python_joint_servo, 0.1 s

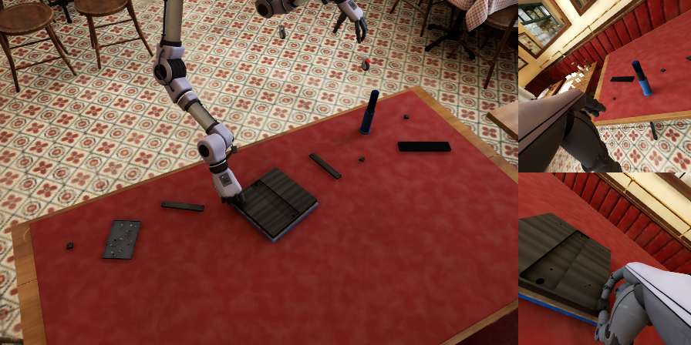R joints -2 25 68 12 -31 25, 434 -521 24, 4 0 -100, 91 -41 4, 8, tips 15 29 108, 22 59 109, 5 45 62, -12 43 55, -28 40 51. L joints -1 6 127 5 -89 4, 440 288 274, 0 0 -100, -100 0 0, 96, tips 15 12 123, 26 -105 124, 5 -106 125, -16 -106 122, -40 -102 103. Torso joints 589. Base. Camera 976 -1175 1205, -35 53 -77, 83 56 0
right.servo_j([-0.033, 0.441, 1.182, 0.203, -0.540, 0.440])
right.gripper.move(0.008)
right.move_thumb(0.015, 0.029, 0.108)
right.move_index(0.022, 0.059, 0.109)
right.move_middle(0.005, 0.045, 0.062)
right.move_ring(-0.012, 0.043, 0.055)
right.move_little(-0.028, 0.040, 0.051)
left.servo_j([-0.014, 0.107, 2.219, 0.084, -1.557, 0.064])
left.gripper.move(0.096)
left.move_thumb(0.015, 0.012, 0.123)
left.move_index(0.026, -0.105, 0.124)
left.move_middle(0.005, -0.106, 0.125)
left.move_ring(-0.016, -0.106, 0.122)
left.move_little(-0.040, -0.102, 0.103)
torso.move(0.589)
base.move(0.000, 0.000, 0.000)

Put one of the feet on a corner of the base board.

right.gripper.move(0.014)
right.move_thumb(0.015, 0.024, 0.108)
right.move_index(0.023, 0.065, 0.109)
right.move_middle(0.005, 0.045, 0.063)
right.move_ring(-0.012, 0.042, 0.057)
right.move_little(-0.028, 0.040, 0.052)
left.servo_j([-0.014, 0.107, 2.219, 0.084, -1.556, 0.065])
